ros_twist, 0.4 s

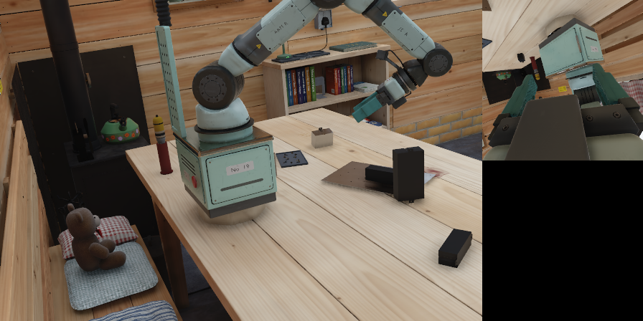R 323 -188 267, -71 44 -55, -58 -81 11, 94. Camera -417 -1296 622, 32 89 -33, 92 -37 -11

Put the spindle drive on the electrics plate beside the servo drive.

twist: {linear: {x: -0.008, y: -0.030, z: -0.002}, angular: {x: -0.08, y: 0.20, z: 1.30}}
gripper: {position: 0.094}
